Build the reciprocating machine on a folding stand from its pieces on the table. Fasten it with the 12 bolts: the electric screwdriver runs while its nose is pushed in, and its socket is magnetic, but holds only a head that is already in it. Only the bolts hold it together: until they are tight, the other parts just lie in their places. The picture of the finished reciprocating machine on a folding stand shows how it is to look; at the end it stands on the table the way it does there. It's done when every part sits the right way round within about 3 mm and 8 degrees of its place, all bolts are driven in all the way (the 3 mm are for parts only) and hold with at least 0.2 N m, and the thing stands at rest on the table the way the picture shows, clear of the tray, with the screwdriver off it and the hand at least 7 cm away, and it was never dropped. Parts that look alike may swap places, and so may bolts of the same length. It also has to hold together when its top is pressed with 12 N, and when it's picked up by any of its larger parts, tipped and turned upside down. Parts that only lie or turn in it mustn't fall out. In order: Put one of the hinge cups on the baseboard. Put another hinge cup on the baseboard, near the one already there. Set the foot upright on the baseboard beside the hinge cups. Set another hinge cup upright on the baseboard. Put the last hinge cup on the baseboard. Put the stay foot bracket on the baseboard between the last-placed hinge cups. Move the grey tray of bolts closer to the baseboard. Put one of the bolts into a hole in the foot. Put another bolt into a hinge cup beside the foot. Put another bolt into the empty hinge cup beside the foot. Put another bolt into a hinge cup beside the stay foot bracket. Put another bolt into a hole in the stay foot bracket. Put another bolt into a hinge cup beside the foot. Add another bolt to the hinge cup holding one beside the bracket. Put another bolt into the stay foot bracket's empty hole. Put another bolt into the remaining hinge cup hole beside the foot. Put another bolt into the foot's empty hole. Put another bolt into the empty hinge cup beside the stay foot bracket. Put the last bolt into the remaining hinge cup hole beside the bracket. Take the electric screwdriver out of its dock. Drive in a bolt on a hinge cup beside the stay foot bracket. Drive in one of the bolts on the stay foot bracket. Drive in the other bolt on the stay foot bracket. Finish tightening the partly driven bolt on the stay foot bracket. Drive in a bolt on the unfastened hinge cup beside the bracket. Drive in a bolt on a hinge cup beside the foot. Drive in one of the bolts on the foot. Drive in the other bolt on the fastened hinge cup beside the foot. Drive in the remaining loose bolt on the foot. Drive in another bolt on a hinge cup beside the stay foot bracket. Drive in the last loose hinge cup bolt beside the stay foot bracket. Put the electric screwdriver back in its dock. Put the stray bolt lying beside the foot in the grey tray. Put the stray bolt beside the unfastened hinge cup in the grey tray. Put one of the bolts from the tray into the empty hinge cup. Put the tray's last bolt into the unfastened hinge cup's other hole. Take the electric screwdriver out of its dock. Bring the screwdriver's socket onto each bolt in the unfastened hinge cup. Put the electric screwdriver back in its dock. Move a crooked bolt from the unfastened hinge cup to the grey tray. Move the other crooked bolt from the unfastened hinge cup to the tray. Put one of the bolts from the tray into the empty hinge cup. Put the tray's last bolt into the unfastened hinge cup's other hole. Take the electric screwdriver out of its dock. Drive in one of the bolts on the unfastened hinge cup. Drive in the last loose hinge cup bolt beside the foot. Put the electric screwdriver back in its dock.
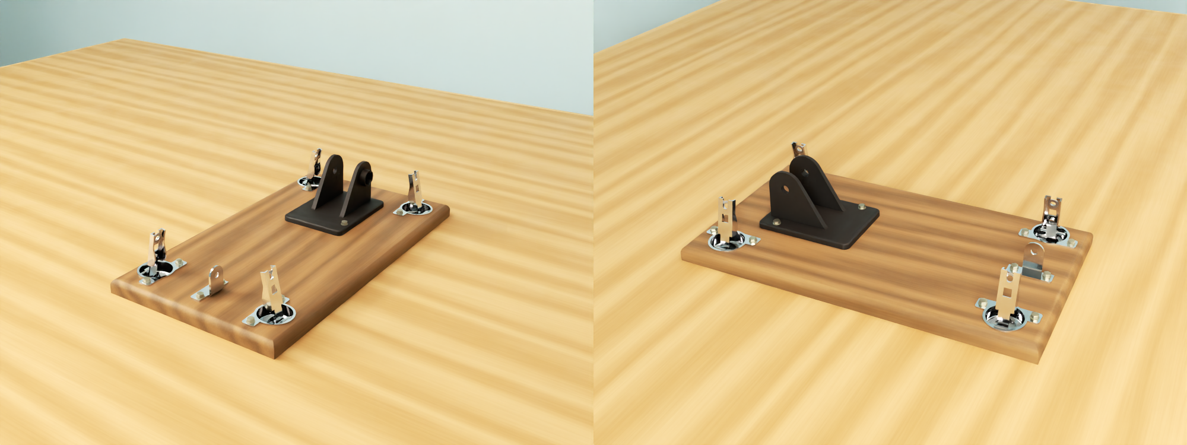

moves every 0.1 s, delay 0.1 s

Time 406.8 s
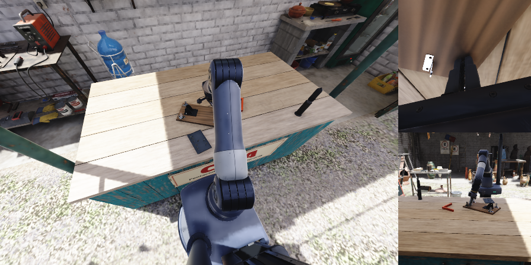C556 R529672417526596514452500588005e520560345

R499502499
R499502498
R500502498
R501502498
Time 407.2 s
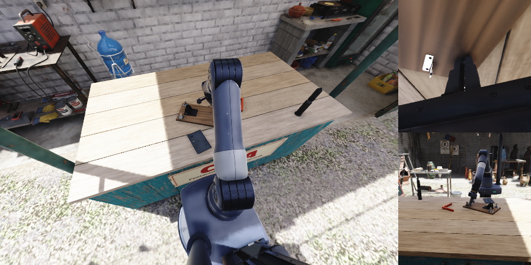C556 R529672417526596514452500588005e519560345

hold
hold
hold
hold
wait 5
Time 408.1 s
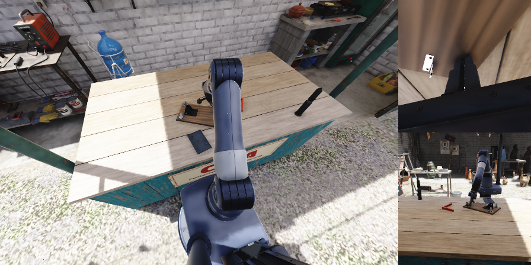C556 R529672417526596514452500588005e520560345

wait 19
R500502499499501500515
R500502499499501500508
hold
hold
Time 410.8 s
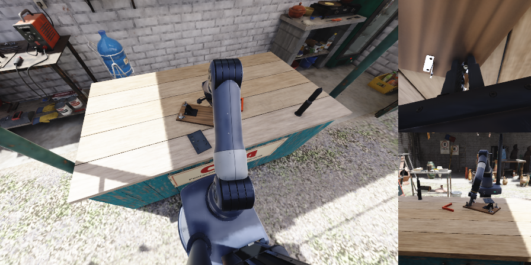C556 R529672417526596513453501588013e519561345

R500492499
R500489499
R500487499
R500485499
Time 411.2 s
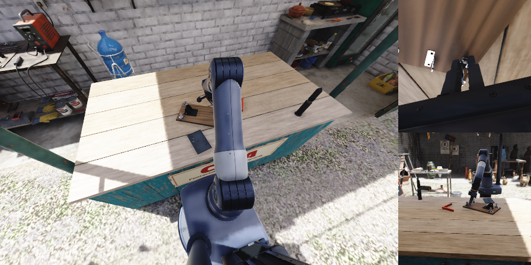C556 R529669417526596513453500588013e519559344

R500483498
R498482493500497499500
R496482486499494498500
R494486482498491495500
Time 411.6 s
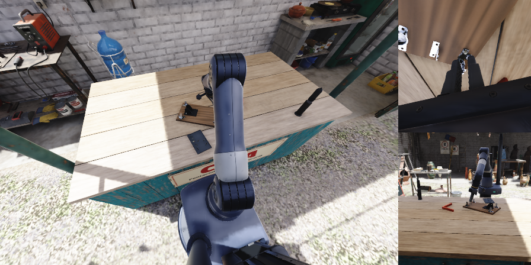C556 R528662415526596514450501587013e519555340

R494491481496488493500
R493495482494485492500
R495497484494485492523
R495498485495485491500
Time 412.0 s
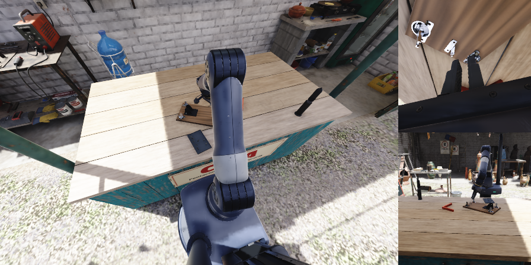C556 R525658407533593513435512575013e516549335

R495498485495485491500
R495498486494485491500
R496499487494485491500
R495499487494485491500
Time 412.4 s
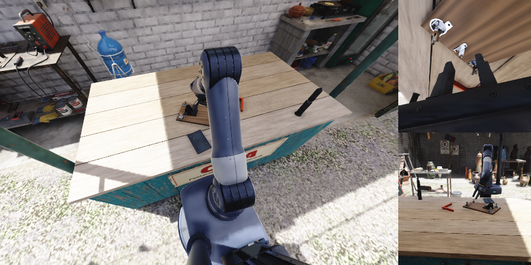C556 R523658401543589514422528556036e512548332

R496499486494486492500
R496499487494486492500
R496499487493485491500
R496499488493486491500
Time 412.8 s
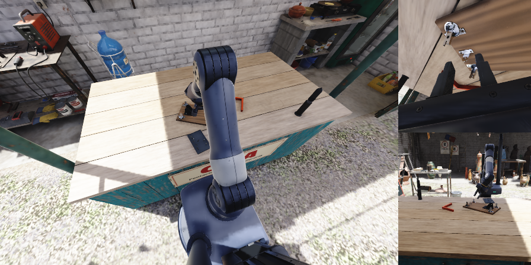C556 R520657396551585517417543534036e509546330

R496500488494486491500
R496500487494485491500
R496500488493485491500
R496500488493486491500
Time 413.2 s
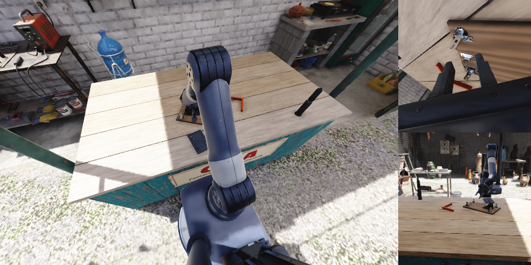C556 R518658390558579521418557511036e505546328

R496500488493486491500
R496500489494486492500
R497501489493486491500
R497500489493486491500
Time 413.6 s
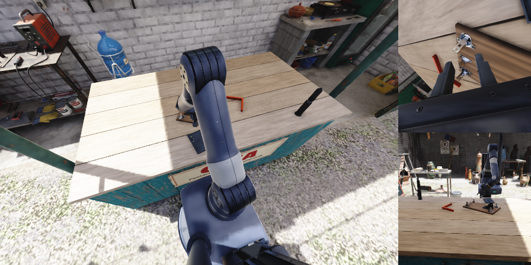C556 R517658386563573526427567487036e501545326

R497500489493486491500
R497500489493486491500
R497501489493486491500
R496501489493486491500
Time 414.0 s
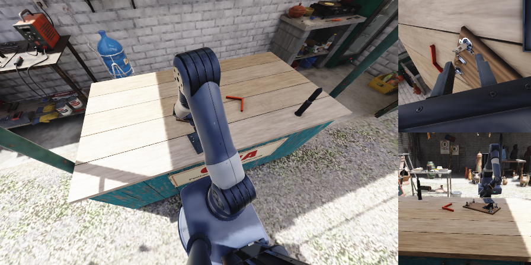C556 R515658381566567532442574465036e498545324

R497501489493486490500
R497501490494486490500
R497501490493486491500
R497501489493487491500
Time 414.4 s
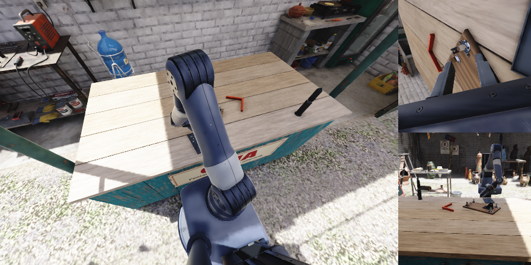C556 R513659377568561540463576447036e494546323

R497501489493486490500
R497501489493486490500
R497501490493487490500
R498501490493487490500
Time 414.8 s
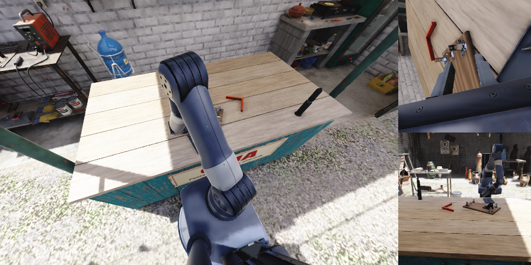C556 R512659372568556548487573433036e490546321

R497501490493486490500
R497501490494486490500
R497501490494487490500
R498501490493487490500
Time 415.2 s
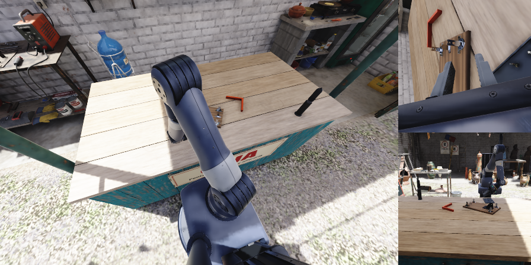C556 R510660367565550558516565425036e485548319

R497501490493486490500
R497502490493487490500
R497502490494487490500
R498502491494487490500
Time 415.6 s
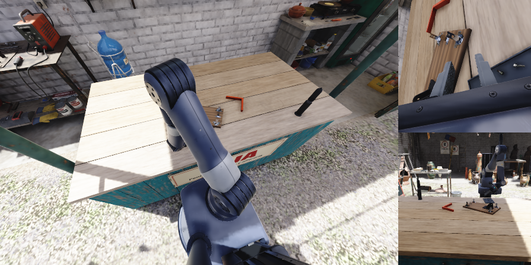C556 R508661364560547564538554425036e483548317

R498502490493486489500
R498502490493486489500
R497502490494486490500
R497502490494487490500
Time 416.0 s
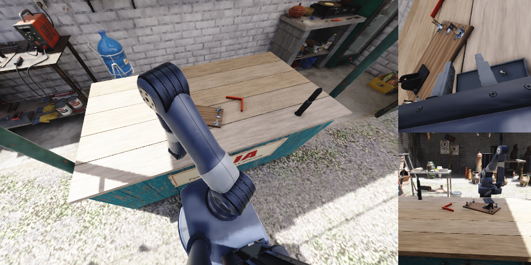C556 R507661359553545572561538431036e479550316

R497502490494487489500
R498503490494487489500
R498503490494487490500
R498504490494487490500
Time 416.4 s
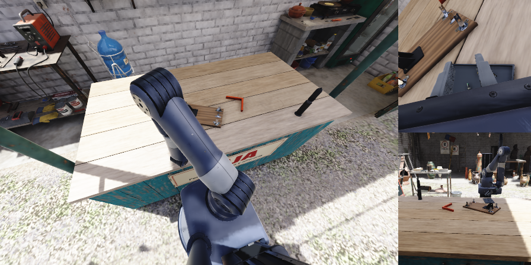C556 R506663355546544577579520442036e475552314

R497504491494488491500
R498504493495490492500
R499505494496493493500
R500506496497495495500
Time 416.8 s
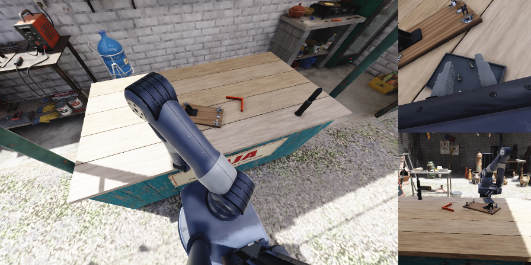C556 R504664352539545581589505455036e471554313

R500507499498498497500
R501505500
hold
hold
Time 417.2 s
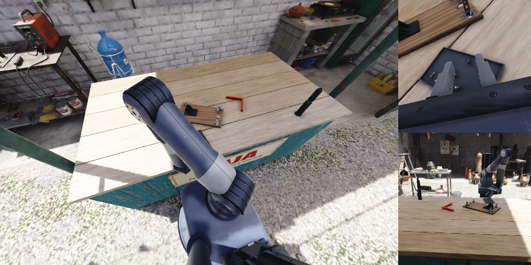C556 R504667351538545581590500457036e468557313

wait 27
R501500501500499500474
R504503504
R506506508
R506508509
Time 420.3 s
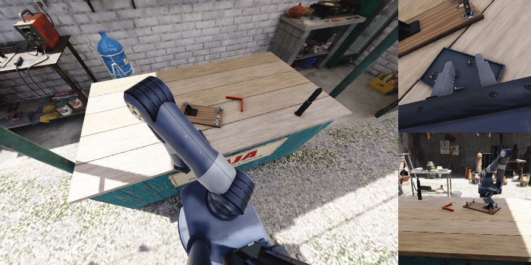C556 R505667352537545581591500458036e469558315

R506508508
R505507506500499500500
R504507504
R502506502
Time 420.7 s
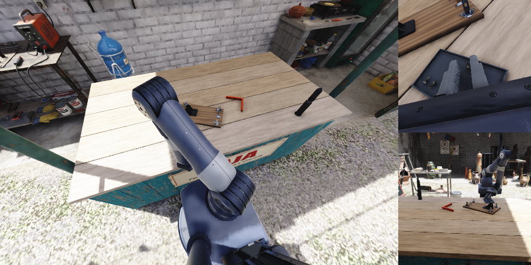C556 R507671356537545581591500458016e470562321

R501505502
R501504501
R502503500
R501503500
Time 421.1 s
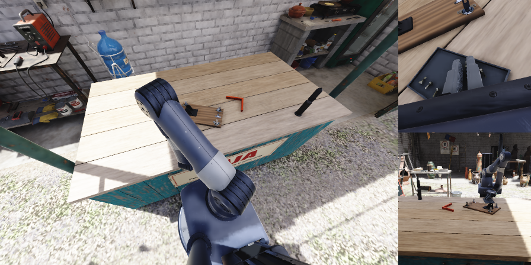C556 R507673356537545581591500459010e469565323

hold
hold
R501501500500500500490
hold
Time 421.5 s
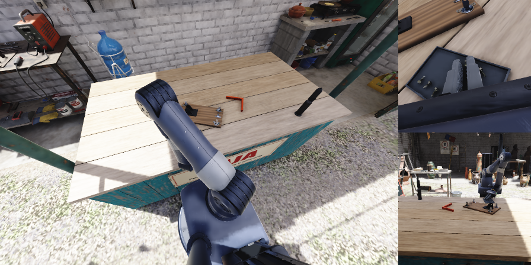C556 R507674357537545581591500459010e469566324

hold
hold
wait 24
R501499500500500501500
R502493501501501502500
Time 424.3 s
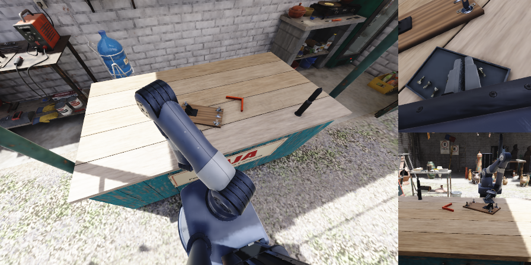C556 R507674357537544582591500459005e469566324

R503486504502502503500
R505485507504505505500
R505487509505508507500
R505489509506511509500
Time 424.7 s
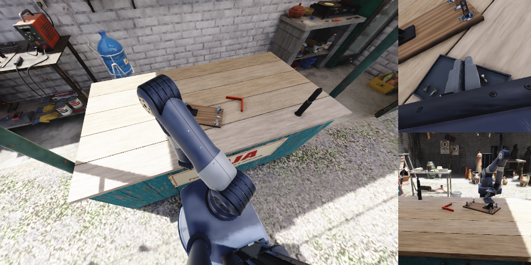C556 R509670358538544582589506455005e473561323

R506491509506512510500
R506493509506512510500
R505494509507513511500
R505494508507514511500
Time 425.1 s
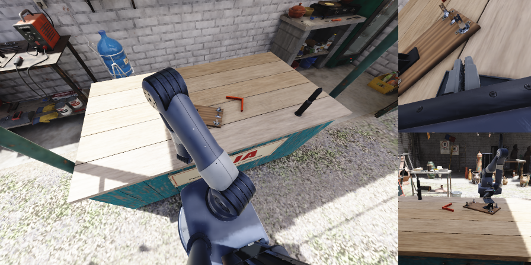C556 R511666362546543578578522442005e478557323

R505495507506513511500
R505495507506513511500
R505496508506513511500
R504496508506513511500
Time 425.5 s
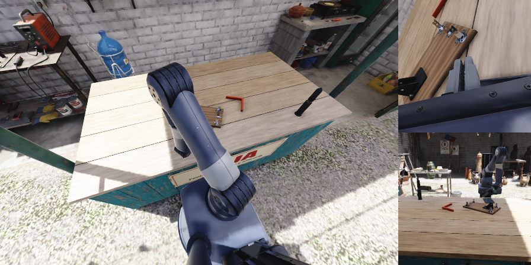C556 R512664366554543572560541431005e481553323

R504496507506513511500
R505497507506513511500
R505497507506513511500
R504497507506513511500
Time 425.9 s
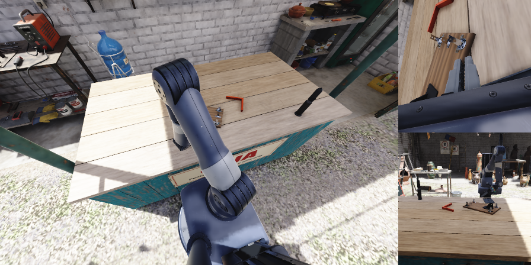C556 R514662369560547565537555426005e485551323

R504498506506513511500
R504498506506513511500
R504498506506513511500
R504498507506514511500
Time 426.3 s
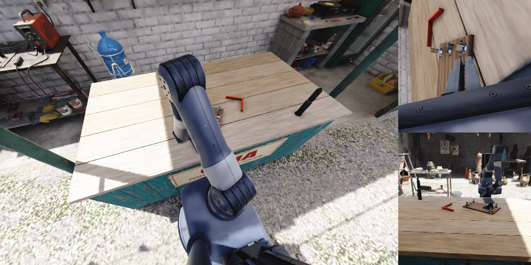C556 R516662372564551557512567426005e489549323

R503498507506514510500
R504498506506513510500
R504498506507513511500
R504498507507513511500
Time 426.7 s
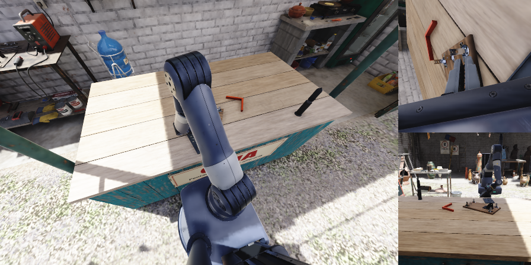C556 R517661375567557549486573433005e493547324

R503498507506513511500
R503498506506513511500
R503498506506513510500
R504499507506513510500
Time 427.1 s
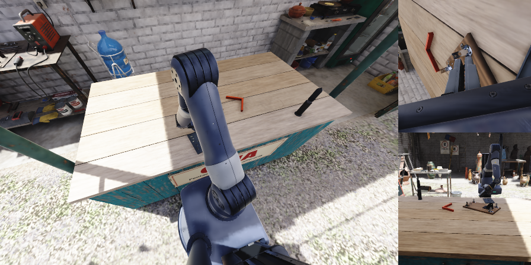C556 R518660378566563541461575446005e497545324

R504499507507514510500
R503498507507514510500
R503498507506513511500
R504499507506513511500
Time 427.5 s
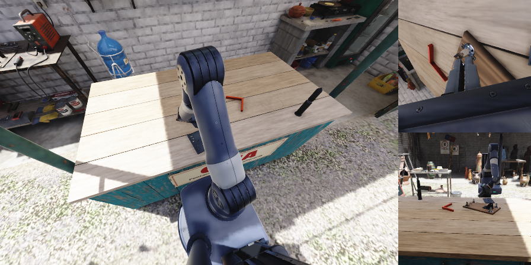C556 R519660381563569534441572464005e500545324

R505499506506514510500
R504499507506514510500
R503499507506513510500
R503499507506514510500
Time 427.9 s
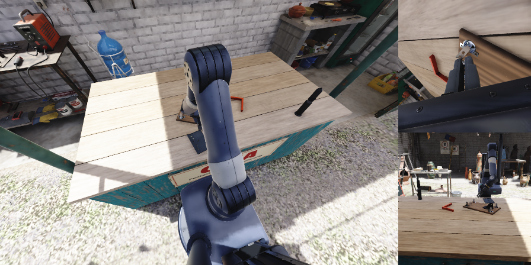C556 R521660384558576528424564484005e504544325

R503499508506514510500
R503499508506513510500
R503499508506514510500
R503500507506514509500
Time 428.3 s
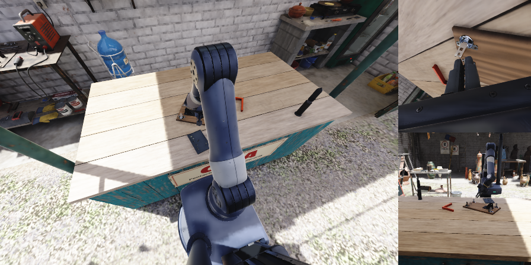C556 R522660388552582524415552507005e508543326

R504500507506514510500
R504500507505514510500
R504500507505514510500
R503501508506515509500
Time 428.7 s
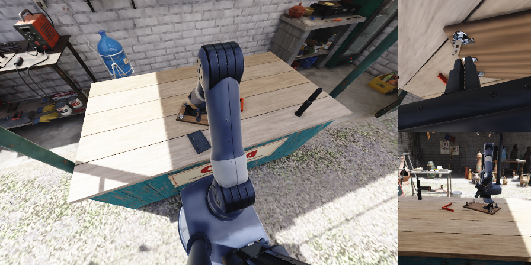C556 R523660391544587521412537530005e512543327

R504500508506515509500
R504500508505514510500
R504501508505514510500
R504502509505515509500
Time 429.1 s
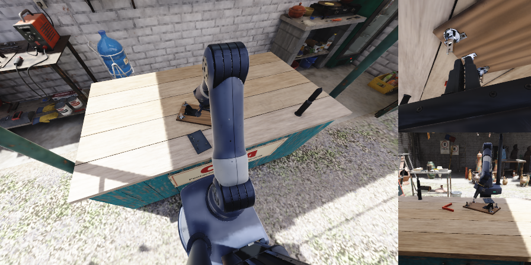C556 R525660395536591519417522552005e515543328

R504502509505515509500
R504503508504513509500
R503504508504512508500
R503505507503510506500
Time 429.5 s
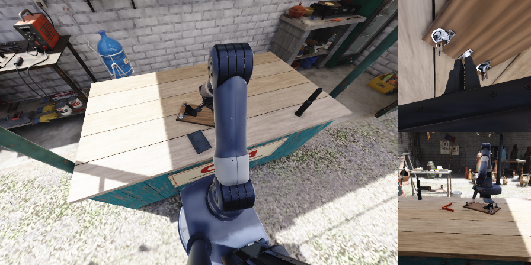C556 R526661399527594519429507570005e518544330

R503506506502508505500
R503508505500505503500
R503508504
R501505502
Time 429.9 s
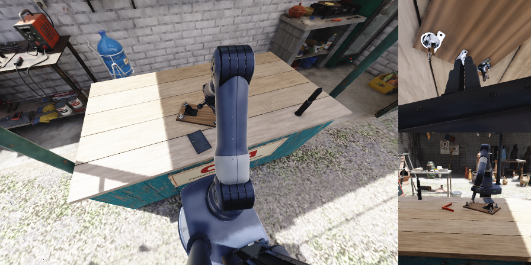C556 R527664402522596518438500578005e520547333

R500501500
hold
hold
R501499499500501500500
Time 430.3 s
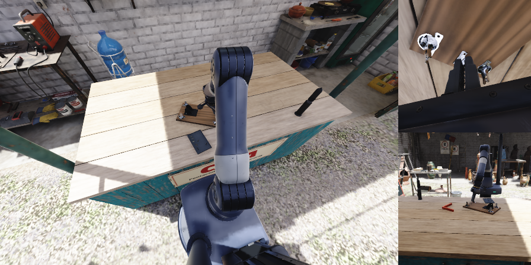C556 R528666403522596518438500578005e520548334

hold
R500499499500500500500
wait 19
R501500500
R500502499
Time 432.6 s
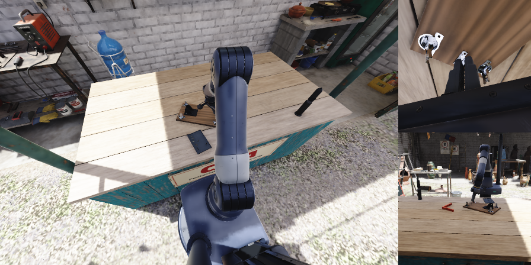C556 R527666403523596518438500578005e520548334

R499504499
R500505499
R501505500
R501504500
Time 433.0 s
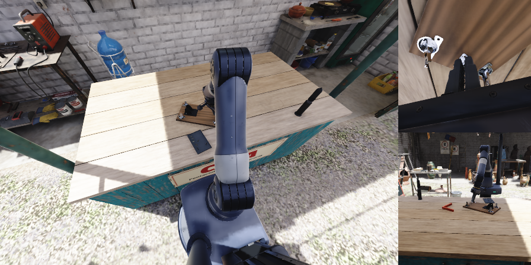C556 R527668403523596518438500578005e520549335

R500504500
R500503499
R500503499
hold
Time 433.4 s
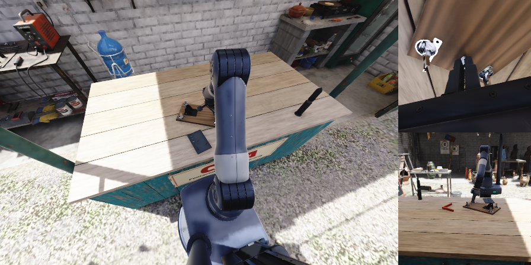C556 R527670403523596518438500579005e520550336

R501501499
R501501499
hold
R500501499
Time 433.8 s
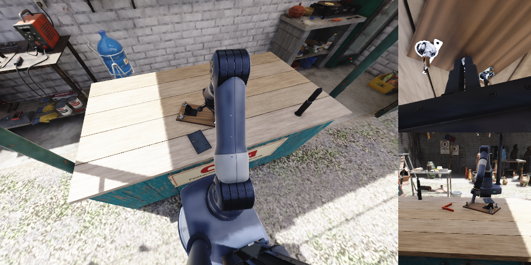C556 R527670403523596518438500578005e520550336

hold
R500502499
R500503499
R500500500500500500500
R500500499
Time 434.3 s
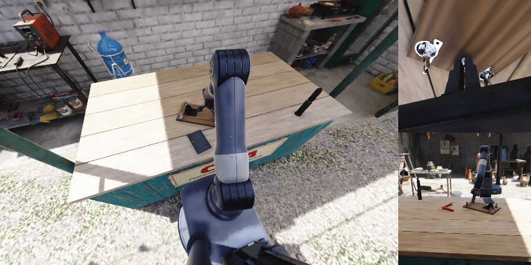C556 R527670403523596518438500578005e520550336

hold
R501499499
hold
hold
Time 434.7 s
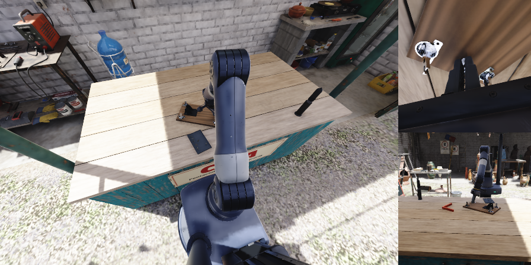C556 R527670403523596518438500578005e520550336

hold
hold
R500498500
hold
R500498500
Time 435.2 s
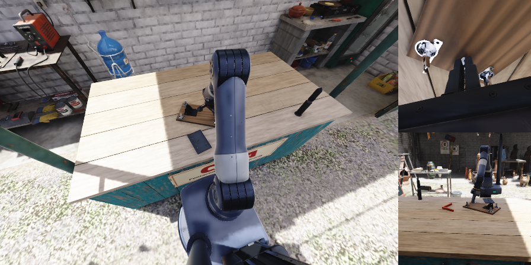C556 R527670403523596518438500578005e520550336

hold
R500500499
hold
R500501499
hold
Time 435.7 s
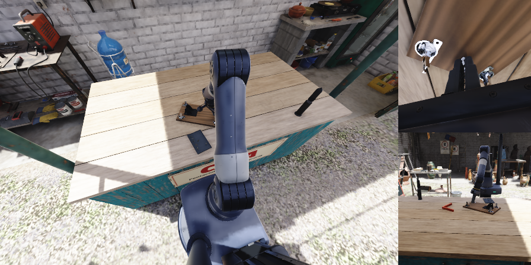C556 R527670403523596518438500578005e520550336

hold
R501500499
R501501499
R500502499
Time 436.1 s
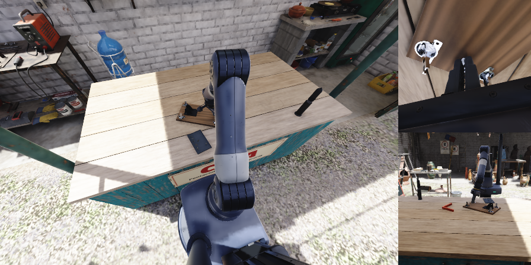C556 R527671403523596518438500578005e520550336

hold
R500501500
R501501500
R501501499
